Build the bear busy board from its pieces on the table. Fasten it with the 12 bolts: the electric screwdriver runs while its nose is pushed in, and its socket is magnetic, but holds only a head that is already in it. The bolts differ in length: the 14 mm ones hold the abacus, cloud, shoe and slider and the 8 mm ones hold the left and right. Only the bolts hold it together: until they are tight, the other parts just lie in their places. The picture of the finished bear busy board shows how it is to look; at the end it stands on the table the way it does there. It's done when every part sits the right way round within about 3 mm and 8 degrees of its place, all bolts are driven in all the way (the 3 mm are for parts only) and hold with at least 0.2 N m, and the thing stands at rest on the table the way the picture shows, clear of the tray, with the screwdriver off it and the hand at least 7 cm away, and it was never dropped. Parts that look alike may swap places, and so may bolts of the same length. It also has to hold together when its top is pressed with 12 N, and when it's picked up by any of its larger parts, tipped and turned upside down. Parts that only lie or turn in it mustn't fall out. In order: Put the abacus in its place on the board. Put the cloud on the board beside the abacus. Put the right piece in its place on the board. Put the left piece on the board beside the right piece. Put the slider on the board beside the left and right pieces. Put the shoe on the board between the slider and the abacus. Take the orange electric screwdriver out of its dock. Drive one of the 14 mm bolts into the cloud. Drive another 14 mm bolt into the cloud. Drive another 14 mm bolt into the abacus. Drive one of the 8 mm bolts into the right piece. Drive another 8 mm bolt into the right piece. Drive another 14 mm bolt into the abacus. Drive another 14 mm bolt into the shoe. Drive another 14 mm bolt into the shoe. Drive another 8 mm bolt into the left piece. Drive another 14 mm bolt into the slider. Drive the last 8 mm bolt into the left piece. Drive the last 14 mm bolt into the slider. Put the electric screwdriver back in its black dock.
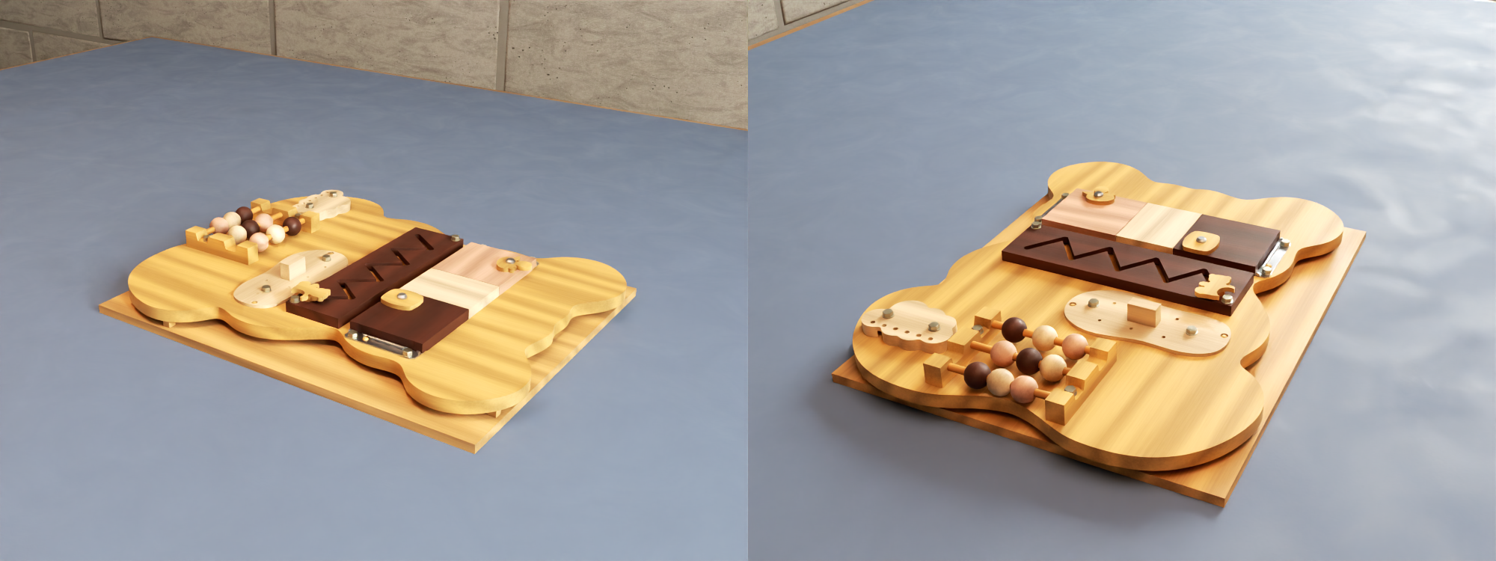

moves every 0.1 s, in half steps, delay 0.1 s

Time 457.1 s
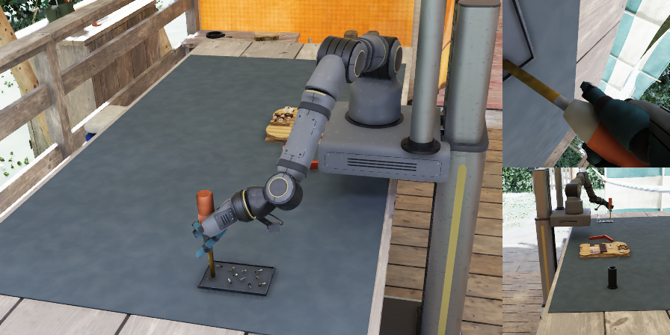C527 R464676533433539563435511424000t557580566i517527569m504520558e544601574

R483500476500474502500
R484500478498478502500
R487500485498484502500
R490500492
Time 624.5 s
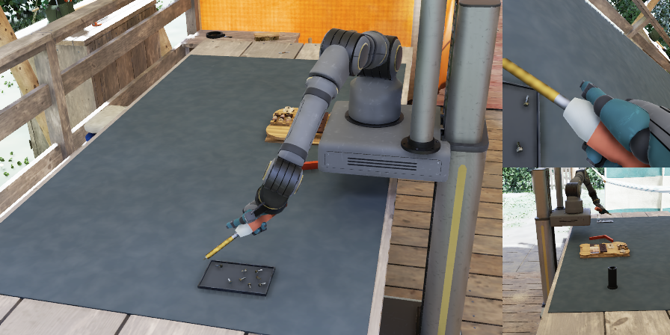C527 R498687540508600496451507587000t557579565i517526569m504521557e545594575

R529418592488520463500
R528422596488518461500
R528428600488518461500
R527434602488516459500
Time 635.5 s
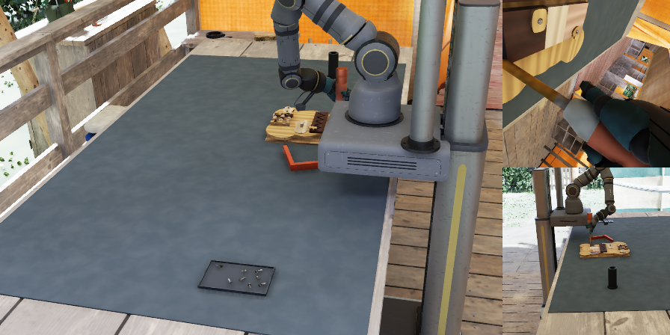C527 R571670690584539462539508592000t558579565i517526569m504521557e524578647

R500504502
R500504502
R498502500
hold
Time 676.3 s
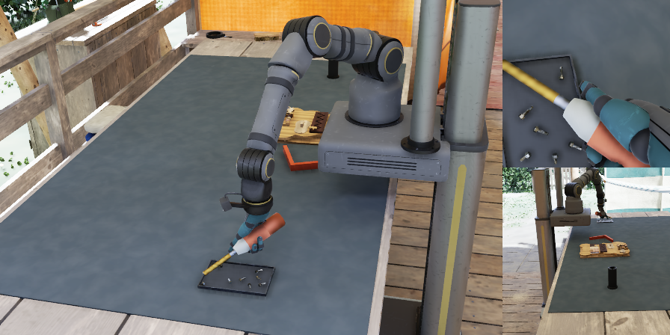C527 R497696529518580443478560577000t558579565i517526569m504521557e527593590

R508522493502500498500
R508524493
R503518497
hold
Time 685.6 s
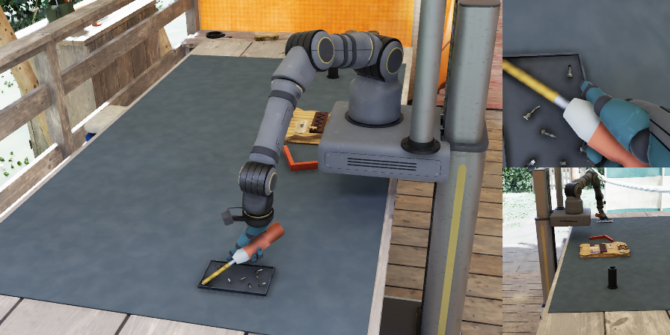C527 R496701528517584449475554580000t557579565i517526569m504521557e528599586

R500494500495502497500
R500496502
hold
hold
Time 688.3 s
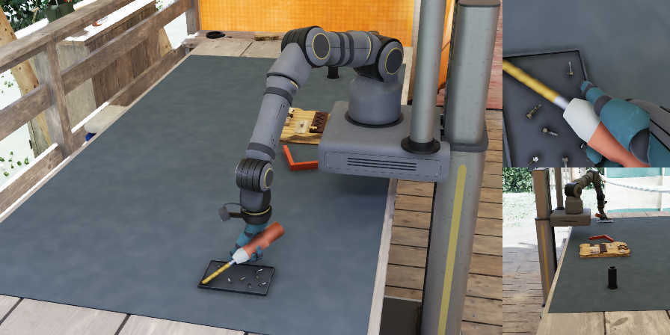C527 R497701527518581444479559578000t557579565i517526569m504521557e527599588

R507488506
R507480506
R502458509
R494434511
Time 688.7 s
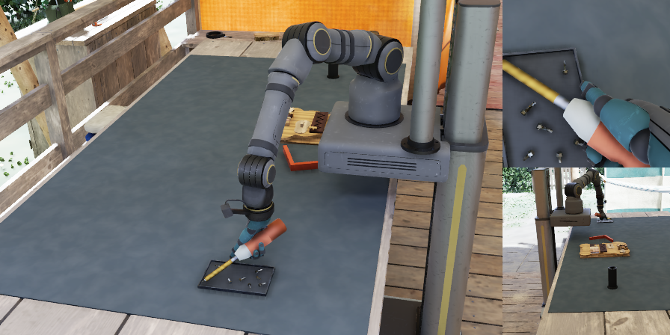C527 R498699528518581443479559578000t557579565i517526569m504521557e527596588

R490438508
R493462505
hold
hold
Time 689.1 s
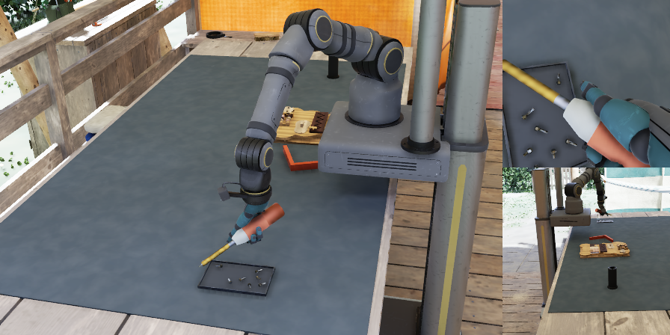C527 R497690529518580443479559578000t557579565i517526569m504521557e528590591

hold
hold
hold
hold
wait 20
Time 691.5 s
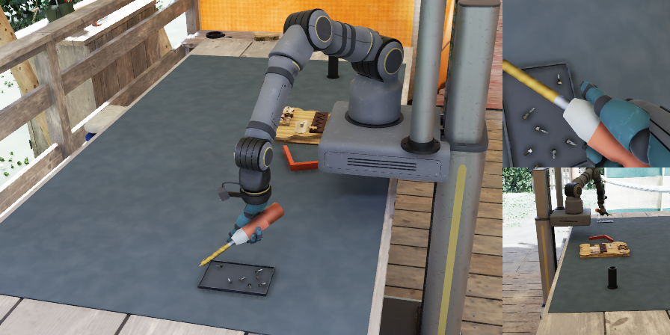C527 R497690529518580444479559578000t557579565i517526569m504521557e528590591

hold
hold
hold
hold
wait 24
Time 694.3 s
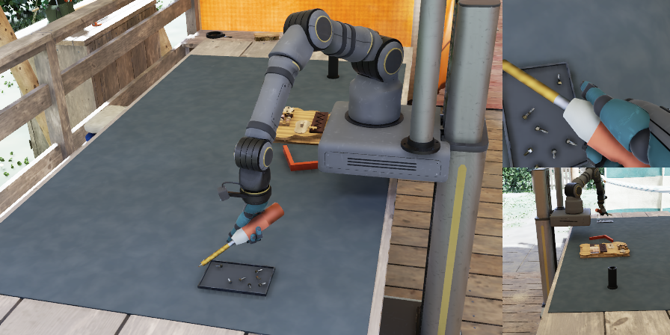C527 R497690529518580444479559578000t557579565i517526569m504521557e528590591

hold
hold
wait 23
R501496506
R511484535497500497500
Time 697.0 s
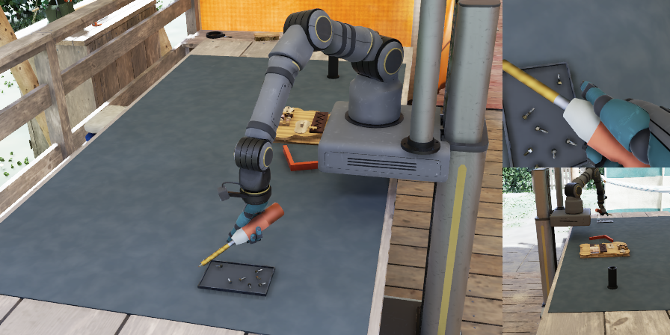C527 R497690529518580444479559578000t557579565i517526569m504521557e528590591

R523470574493500494500
R531458605490498492500
R535452614488498489500e504420595
R535450616491498486500
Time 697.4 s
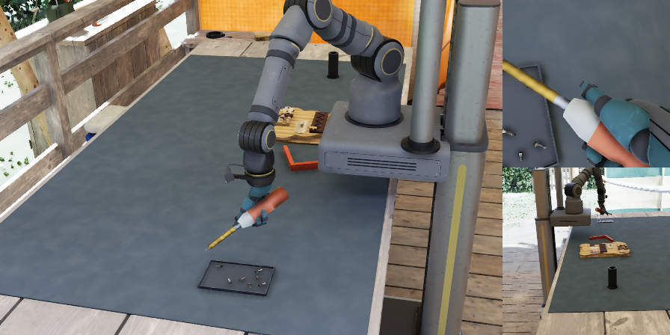C527 R501685542521577440480564574000t557579565i517526569m504521557e529581599

R535452616493498484500
R536456618496496483500
R538460619498494481500
R536460618500494480500
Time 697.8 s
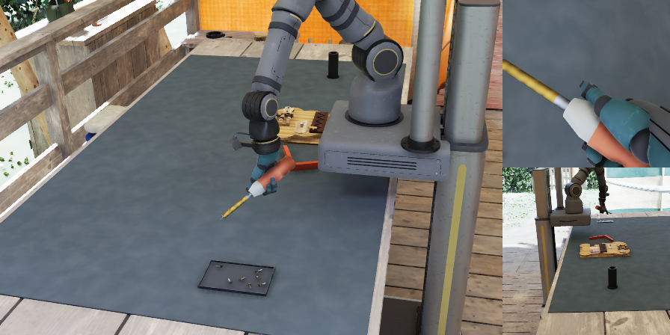C527 R507676562528572436486569571000t557579565i517526569m504521557e532569616

R534460618503494478500
R535460616505494475500
R533460613510494472500
R533460613515494470500
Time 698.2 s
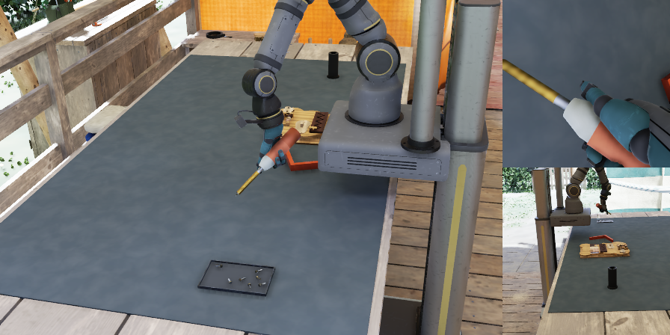C527 R514669583540568438493569572000t557579565i517526569m504521557e540561627

R531458611517494469500
R530458609519494467500
R526460606519492467500
R525462602522492466500
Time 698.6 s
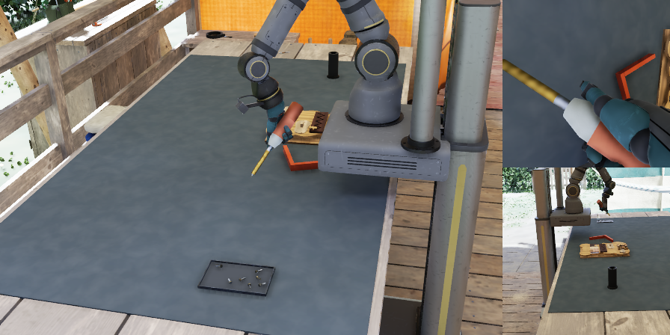C527 R520662603554565446503562578000t557579565i517526569m504521557e546558631

R526464600524492466500
R524466597526494467500
R525470595525494469500e488508520
R525474593525494469500
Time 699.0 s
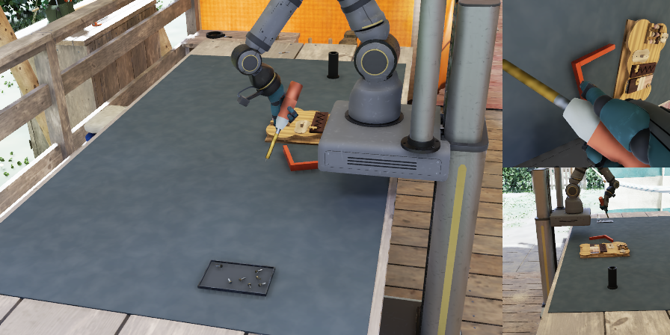C527 R526656621568559457511550586000t557579565i517526569m504521557e546558634

R527478592525494471500
R530484590524494472500
R532488591524494474500
R534494591522494476500
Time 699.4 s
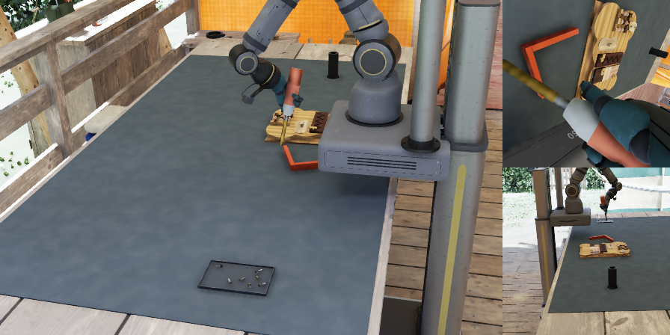C527 R531652637579551467516535592000t558579565i517526569m504521557e544559637

R536496590521494480500
R540500590518494481500
R544502591517494485500
R547506594515496487500
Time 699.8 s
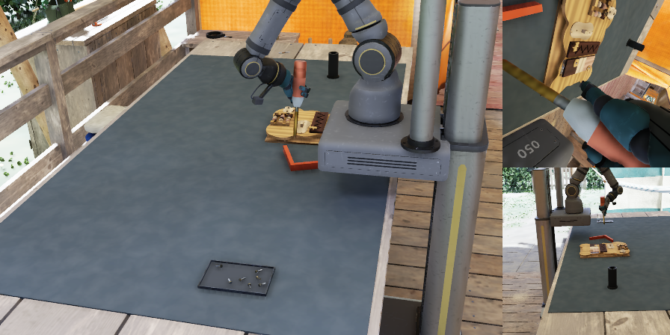C527 R538652654586544475517521596000t558579565i517526569m504521557e542561640

R551510597514496491500
R553516597512496492500
R553520597511496494500
R553526595509496496500
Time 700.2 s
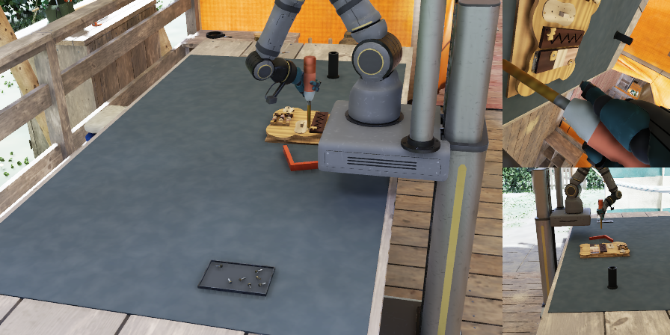C527 R547654671589540480516513598000t558579565i517526569m504521557e542562644

R554530593509496498500e497518542
R552532591506496499500
R551534587506496499500
R543538568
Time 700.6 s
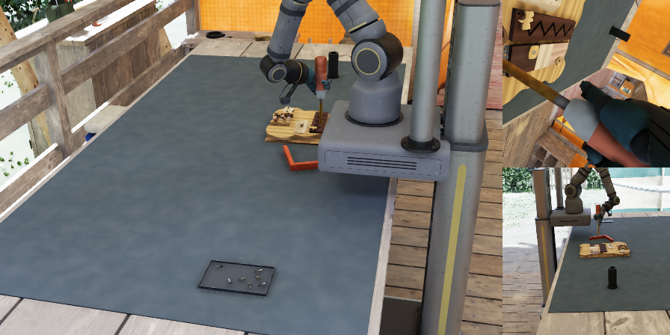C527 R557660687591538482516509598000t558579565i517526569m504521557e541566652

R529542545504496501500
R515532524
R506518511
hold
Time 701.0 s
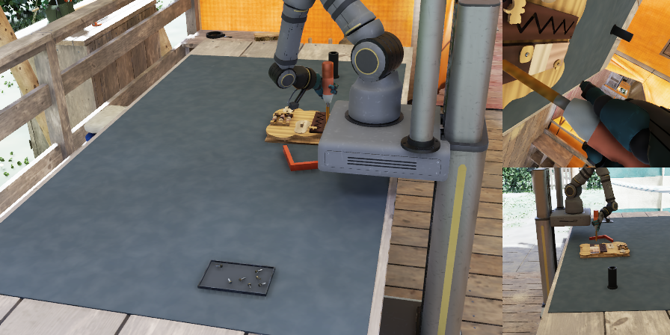C527 R562666695591538484514507599000t558579565i517526569m504521557e538571658

hold
hold
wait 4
R500498500500500502500
hold
